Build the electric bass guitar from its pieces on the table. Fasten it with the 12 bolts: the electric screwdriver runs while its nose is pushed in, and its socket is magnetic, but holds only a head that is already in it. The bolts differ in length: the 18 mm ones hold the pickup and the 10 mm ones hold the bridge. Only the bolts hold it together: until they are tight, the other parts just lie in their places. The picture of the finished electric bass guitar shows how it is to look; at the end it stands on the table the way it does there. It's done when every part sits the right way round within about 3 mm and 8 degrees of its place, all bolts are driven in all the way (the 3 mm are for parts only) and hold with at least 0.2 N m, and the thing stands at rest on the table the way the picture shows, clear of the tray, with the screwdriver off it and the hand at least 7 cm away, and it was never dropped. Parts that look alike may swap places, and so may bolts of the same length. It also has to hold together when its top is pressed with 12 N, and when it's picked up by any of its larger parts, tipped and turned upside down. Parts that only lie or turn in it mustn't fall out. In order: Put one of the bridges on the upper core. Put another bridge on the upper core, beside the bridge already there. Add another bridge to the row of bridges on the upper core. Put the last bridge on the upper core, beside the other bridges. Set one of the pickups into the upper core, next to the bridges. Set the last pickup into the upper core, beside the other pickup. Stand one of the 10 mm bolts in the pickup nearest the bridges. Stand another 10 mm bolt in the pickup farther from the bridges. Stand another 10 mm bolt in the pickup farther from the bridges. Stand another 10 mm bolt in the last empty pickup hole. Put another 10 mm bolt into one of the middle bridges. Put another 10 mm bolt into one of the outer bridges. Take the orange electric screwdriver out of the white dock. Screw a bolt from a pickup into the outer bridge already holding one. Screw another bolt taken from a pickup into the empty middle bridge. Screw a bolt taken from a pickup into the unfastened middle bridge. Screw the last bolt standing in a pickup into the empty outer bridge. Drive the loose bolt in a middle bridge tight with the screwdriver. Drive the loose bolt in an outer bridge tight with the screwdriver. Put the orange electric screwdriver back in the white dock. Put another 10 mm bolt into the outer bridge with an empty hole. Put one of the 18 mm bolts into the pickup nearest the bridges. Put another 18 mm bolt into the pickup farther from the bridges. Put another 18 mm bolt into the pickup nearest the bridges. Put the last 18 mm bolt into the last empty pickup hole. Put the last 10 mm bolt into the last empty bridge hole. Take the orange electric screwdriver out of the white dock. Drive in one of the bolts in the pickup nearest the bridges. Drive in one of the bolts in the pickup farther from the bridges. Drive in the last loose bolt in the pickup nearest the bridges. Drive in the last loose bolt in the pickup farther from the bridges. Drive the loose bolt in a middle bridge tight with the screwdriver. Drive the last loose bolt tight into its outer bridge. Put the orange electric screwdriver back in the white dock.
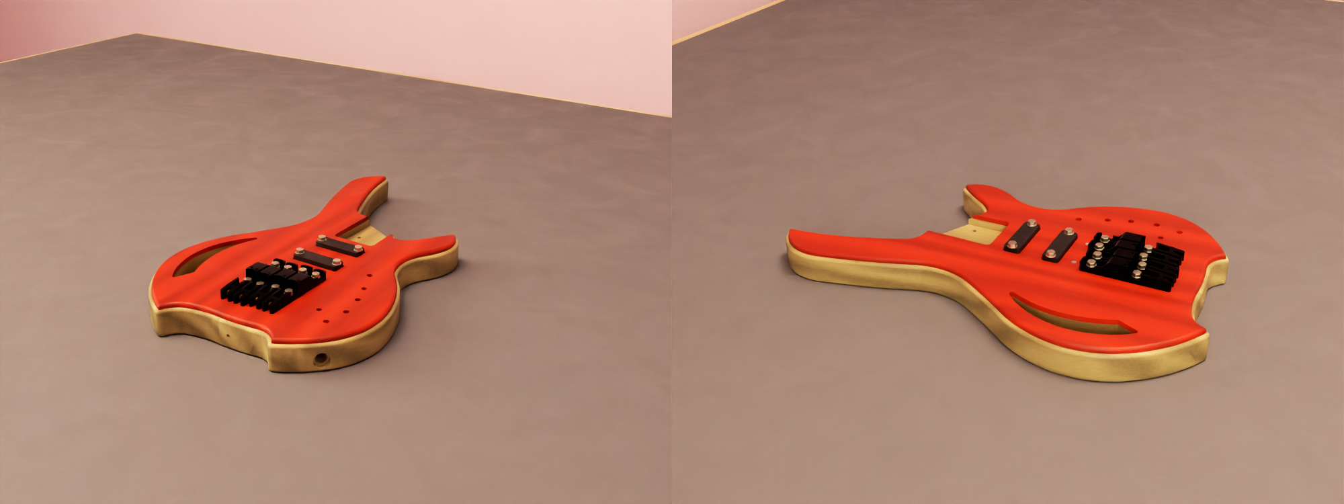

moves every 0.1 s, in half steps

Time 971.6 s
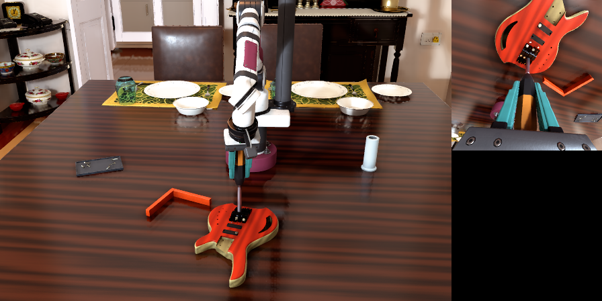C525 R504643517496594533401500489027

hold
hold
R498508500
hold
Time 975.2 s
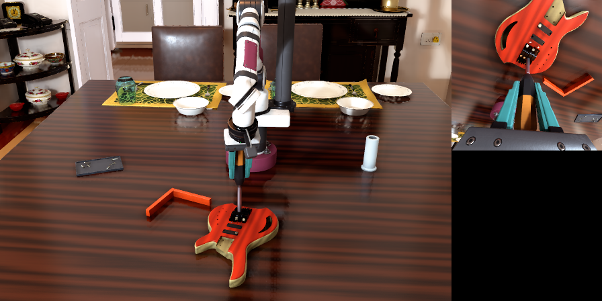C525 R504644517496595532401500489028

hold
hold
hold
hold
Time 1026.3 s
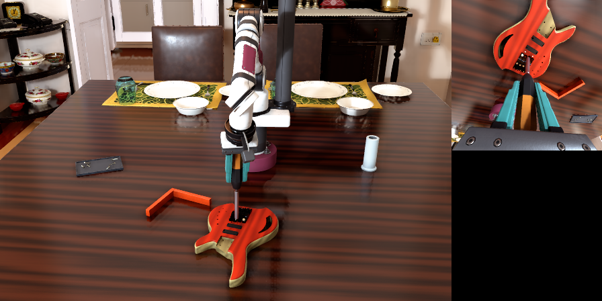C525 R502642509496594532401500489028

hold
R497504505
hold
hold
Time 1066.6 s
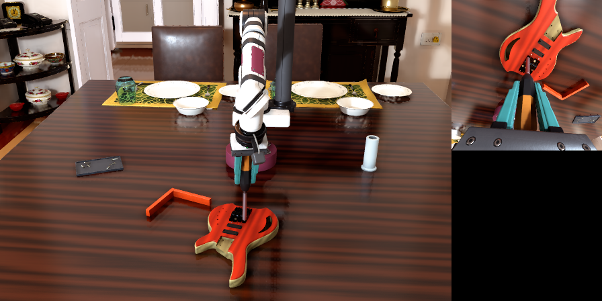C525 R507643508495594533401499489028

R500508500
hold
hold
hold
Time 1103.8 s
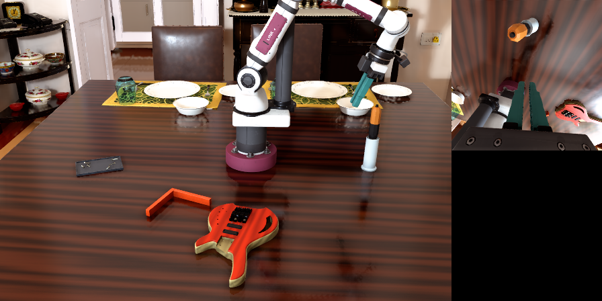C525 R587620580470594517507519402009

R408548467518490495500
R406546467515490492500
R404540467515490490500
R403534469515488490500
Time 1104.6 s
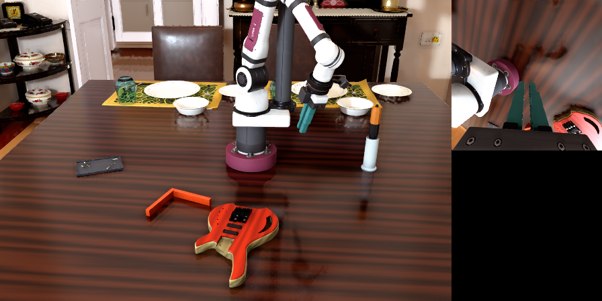C525 R547635568483593532526536410009

R396524480507488491500
R398524482505486489500
R397524484505486489500
R395524489503488492500
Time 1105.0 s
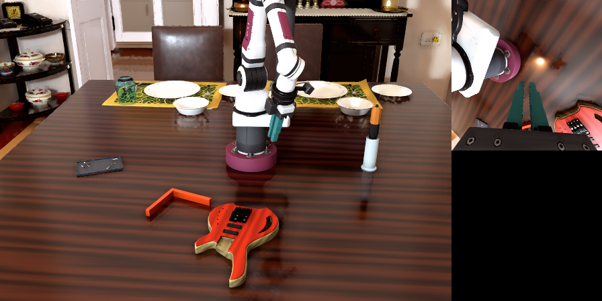C525 R526640565490593535536536414009

R394524493503488492500
R394526495501488490500
R395526499501490490500
R395526503501490492500
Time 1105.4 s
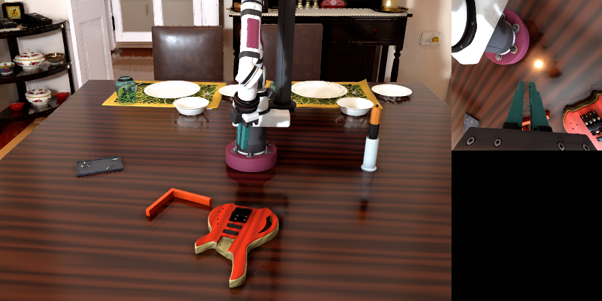C525 R504645564497593536545533417009

R396526507499488492500
R394526511497488490500
R395524513497490490500
R395524517495490491500
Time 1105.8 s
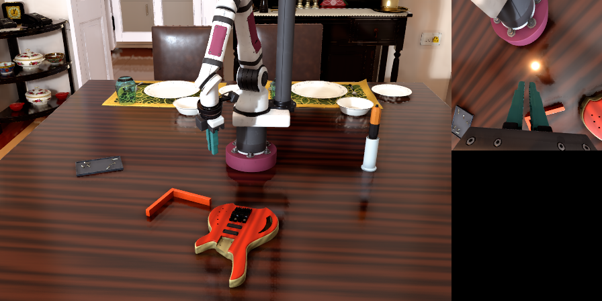C525 R483651567504594534554526420009

R396526521493488491500
R396528525493488493500
R399528527491488493500
R399526527489488493500
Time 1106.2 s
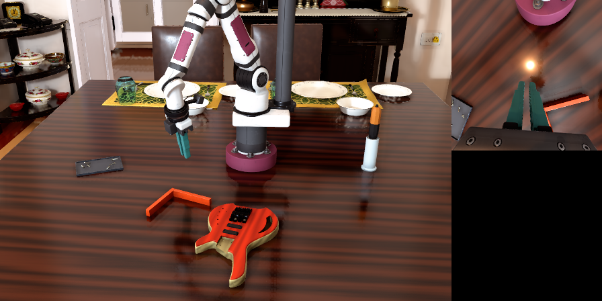C525 R462656572510596527561516423009

R397526527489486495500
R397526529489486495500
R399526530488488498500
R400524532486488498500
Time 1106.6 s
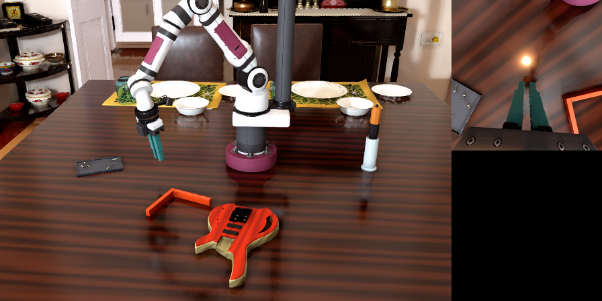C525 R441662578513597519568505427009

R400520532486488498500
R398516533484486498500
R398512535484486500500
R400512536482488501500
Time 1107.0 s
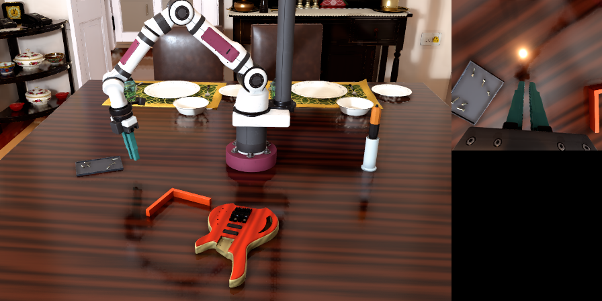C525 R423664584515598510574496433009

R404512534480488501500
R415516530482490503500
R429520526484490504500
R445526522486492504500
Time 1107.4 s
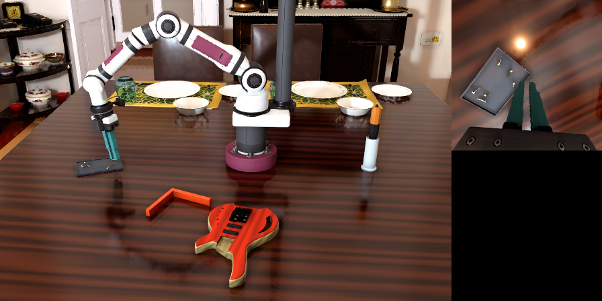C525 R404668590515599497579486440009

R456528520489494506500
R471526512493496505500
R485522506
R494514503
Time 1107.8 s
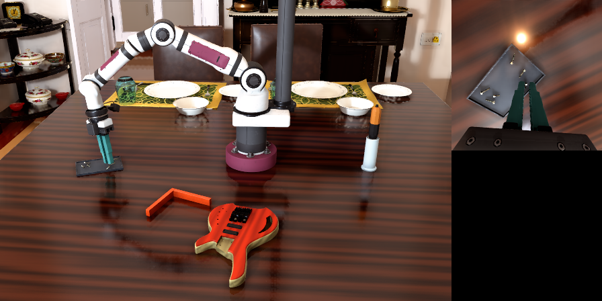C525 R399673593513599493581485443009

hold
R500502500498500500500
hold
R500500500500500500500
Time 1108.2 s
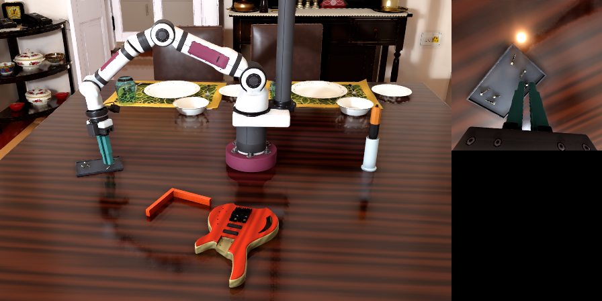C525 R399673593513599492581485443009

hold
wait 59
R500502500
R502504498500504500500
R502508498500506500500
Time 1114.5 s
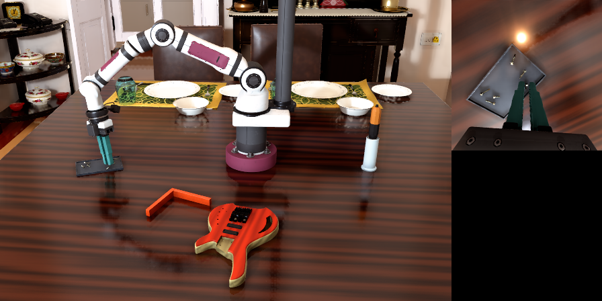C525 R399674593513599492580485442009

R502512498
R502514500
R500512500
R500508500500500500497
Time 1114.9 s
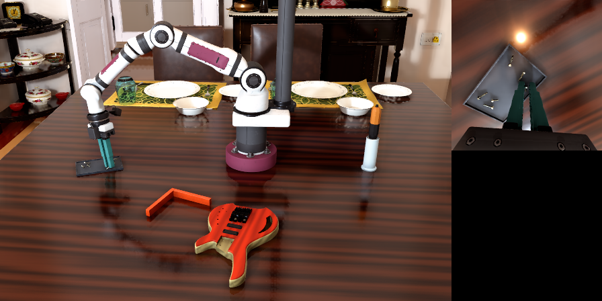C525 R400676592513599492579485441009

hold
R500502500
hold
hold
R500502500500500500497
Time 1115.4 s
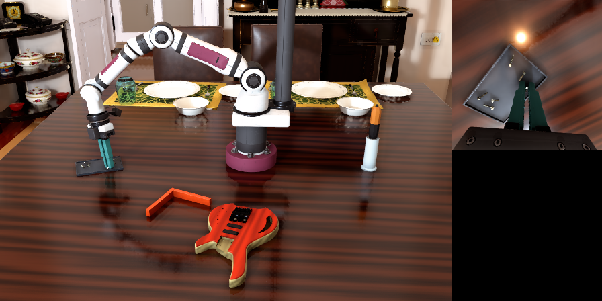C525 R400676593513599492579485441006

hold
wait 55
R500496500
R502486498
R509470491499506496500
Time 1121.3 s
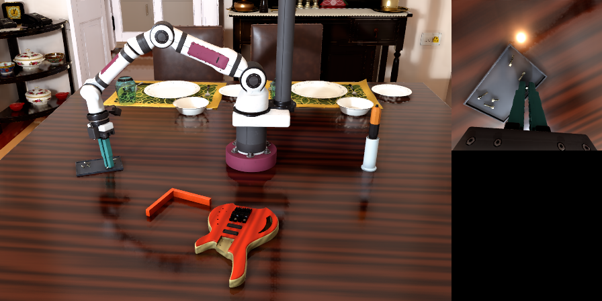C525 R400676593513599492579485441006

R520460483497512492500
R535462473496518486500
R549466463495522480500
R558472455493526477500
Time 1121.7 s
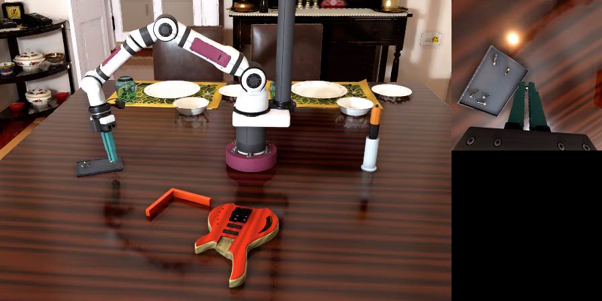C525 R406667587520597488570477432006

R564480453492528475500
R566484450492530473500
R566488452492530473500
R566490452492530473500
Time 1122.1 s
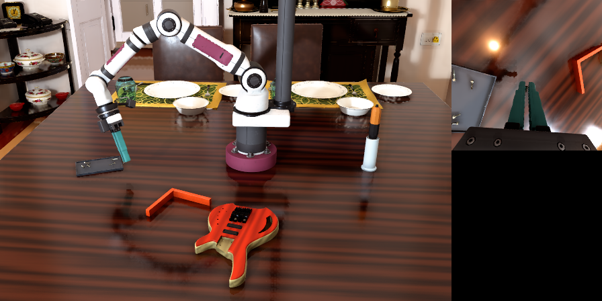C525 R418664578531593479552465422006

R566492452490528471500
R562494451490528471500
R560496451492528473500
R560496451494530473500
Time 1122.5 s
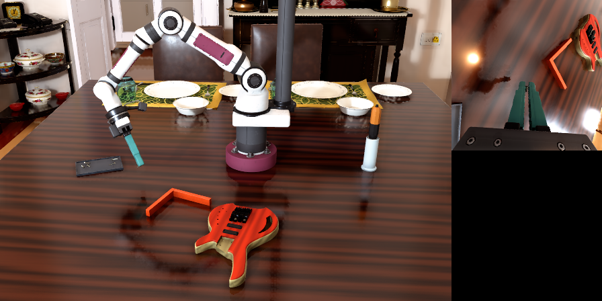C525 R432663567543583465524452416006

R559494449494530471500
R559494449494528471500
R557496449494528471500
R555496450494528471500
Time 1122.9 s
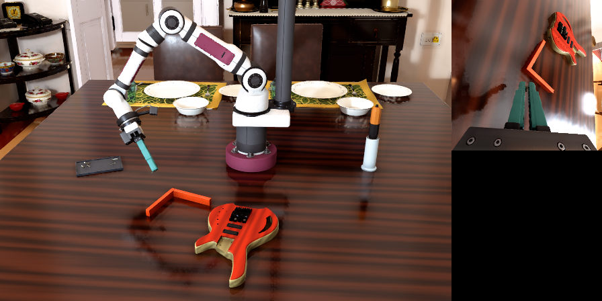C525 R444662556550572452496446416006

R554496452496528470500
R554494452496528472500
R553494450496528472500
R554494452494528471500
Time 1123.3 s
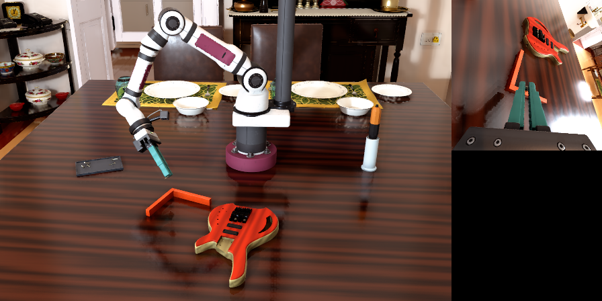C525 R455660546552561440469448420006

R554496454494528471500
R552496456494528471500
R552496454494528473500
R552496454496528472500
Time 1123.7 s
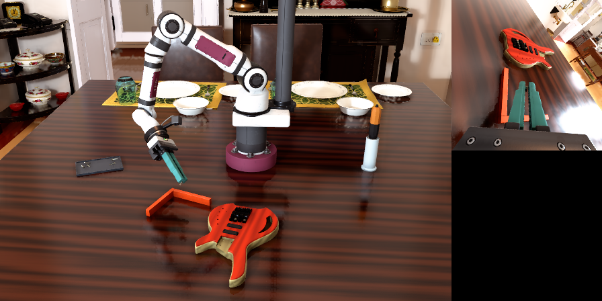C525 R467660536550548428444454431006

R552498456496528470500
R552498456496528470500
R550498454498528472500
R548498455500528472500
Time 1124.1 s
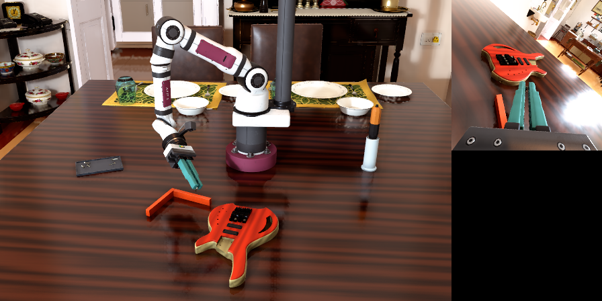C525 R476659528544538418426464444006

R548498455500528472500
R548502455500528472500
R546504453500528470500
R546506455500526470500
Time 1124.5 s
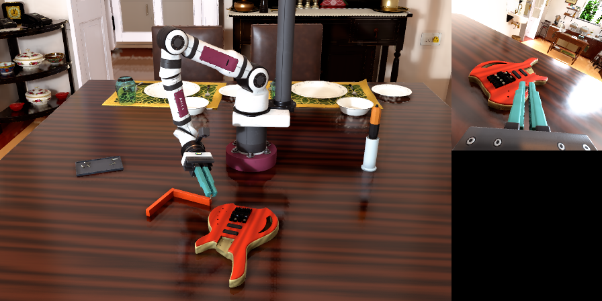C525 R487659517532529410409484462006

R543508460502524473500
R537510464503522477500
R532510469501520480500
R527512476500516484500
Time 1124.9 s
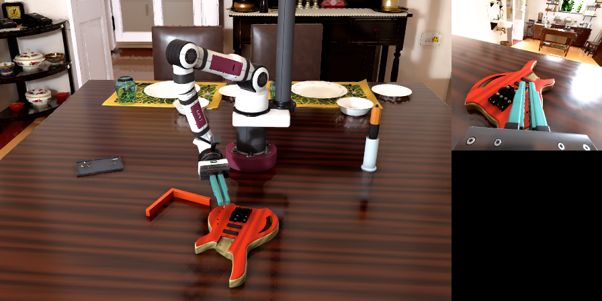C525 R495661509522526406403501477006

R522514483500514488500
R515514490501510492500
R510514497501506494500
R504510499
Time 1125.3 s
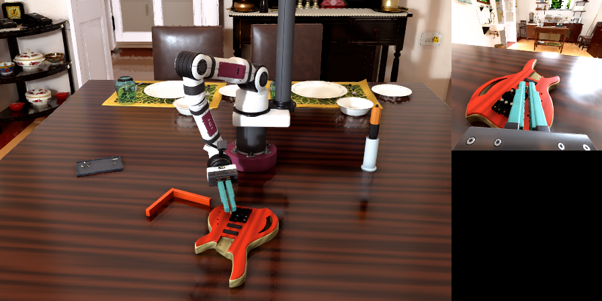C525 R498664506517525405402508484006

R502506500
hold
hold
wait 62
R500502500
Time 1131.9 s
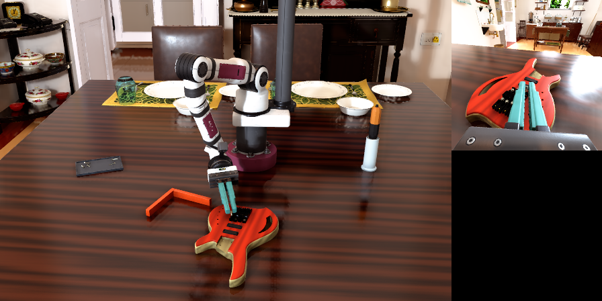C525 R499665506517525405402508485006

R500506502496500503500
R500508502494500503500
R500508500
R500508500
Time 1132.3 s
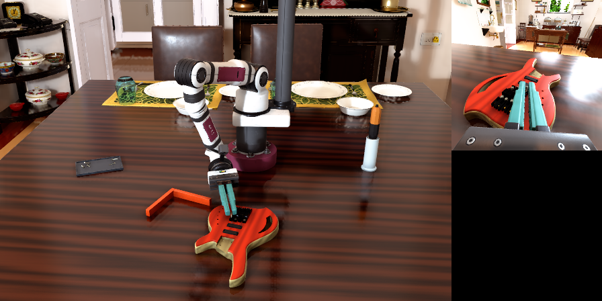C525 R499666506517523404401506484006

R500508500
hold
R500502500
R500502500
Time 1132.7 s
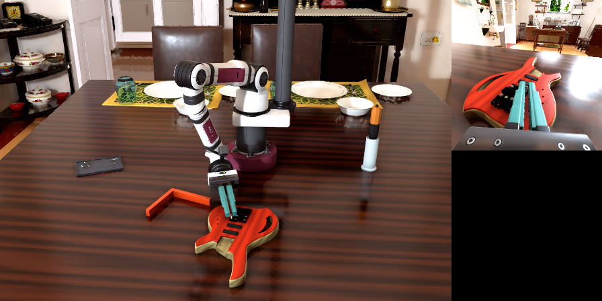C525 R499667507517523404401506484006

hold
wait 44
R500500500500500500504
hold
hold
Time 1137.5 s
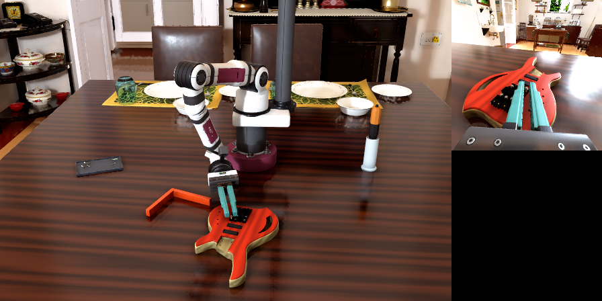C525 R499667507517523404401506484010

hold
hold
hold
hold
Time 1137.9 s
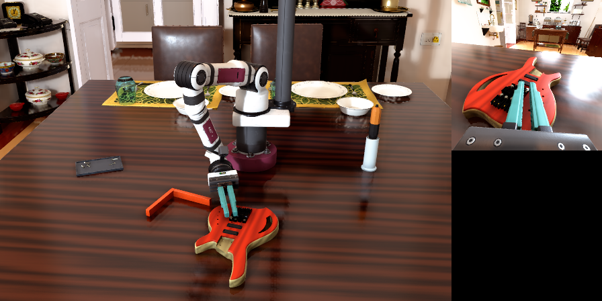C525 R499667507517523404401506484010

hold
hold
hold
hold
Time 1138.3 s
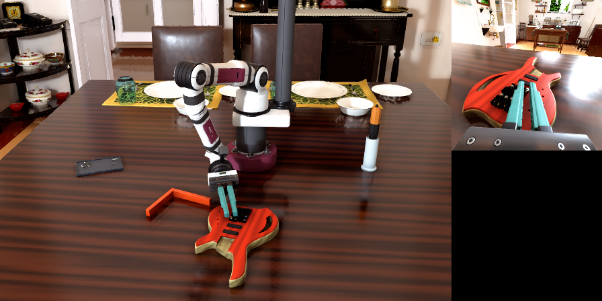C525 R499667507517523404401506484010

hold
hold
hold
hold
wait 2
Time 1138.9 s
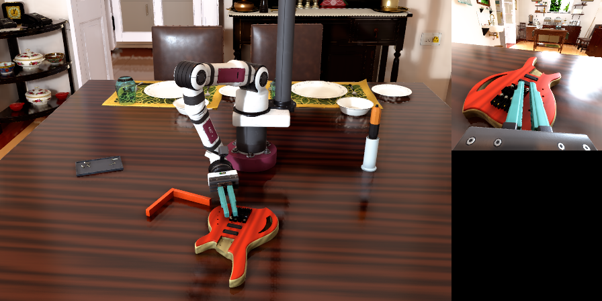C525 R499667507517523404401506484010

hold
hold
hold
hold
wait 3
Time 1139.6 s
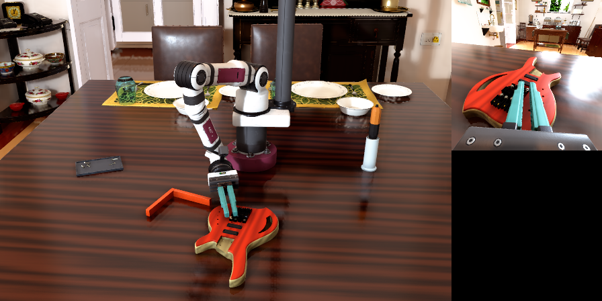C525 R499667507517523404401506484010

hold
hold
hold
hold
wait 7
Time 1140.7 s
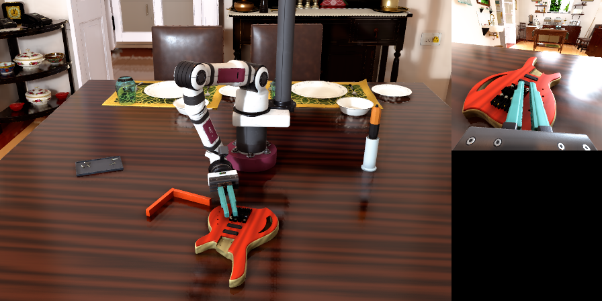C525 R499667507517523404401506484010

hold
hold
hold
hold
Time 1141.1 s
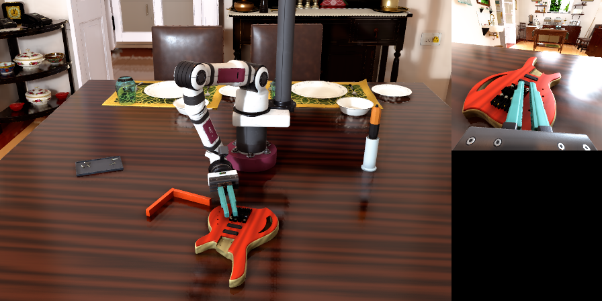C525 R499667507517523404401506484010

hold
hold
hold
hold
hold
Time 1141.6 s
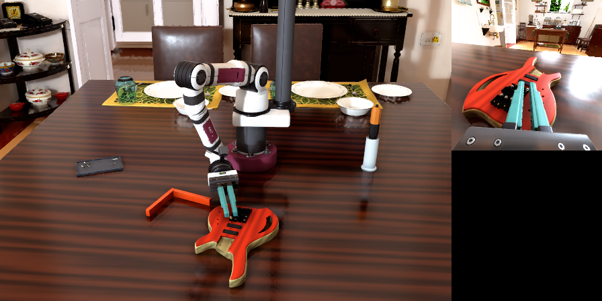C525 R499667507517523404401506484010

hold
hold
hold
hold
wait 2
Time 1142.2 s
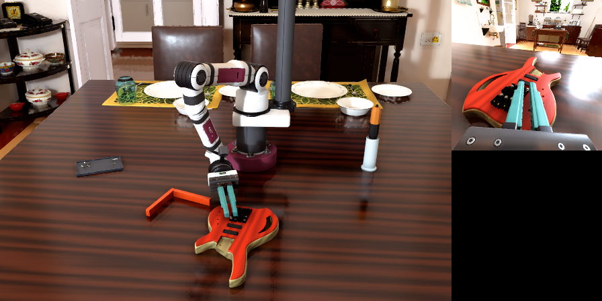C525 R499667507517523404401506484010

hold
hold
hold
hold
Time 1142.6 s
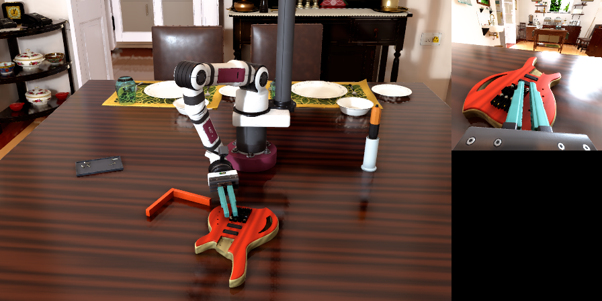C525 R499667507517523404401506484010

hold
hold
hold
hold
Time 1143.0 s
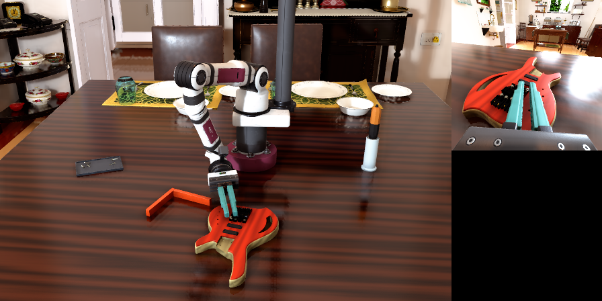C525 R499667507517523404401506484010

hold
hold
hold
hold
R500496500
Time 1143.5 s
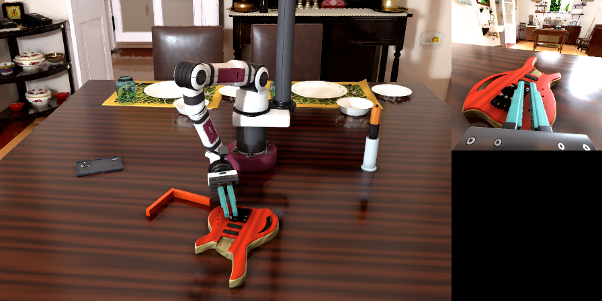C525 R499667507517523404401506484010

R500486502
R495478505501498504500
R484472514501492508500
R469472527502484514505
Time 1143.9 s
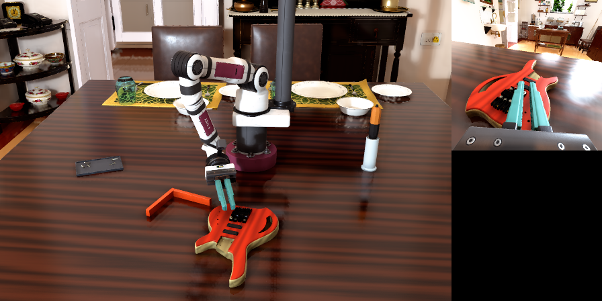C525 R497663508518524405402504482010

R459478538503478520500
R452486549505476523500
R449492556506474527497
R448496558506472529500
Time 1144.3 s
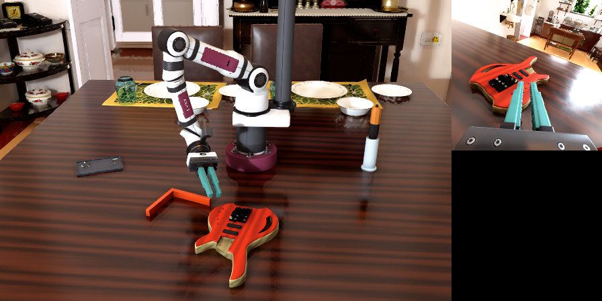C525 R487660519530532410408486464012

R448498558508472529500
R448502558510474529500
R445504556510474529500
R445506554510472527500
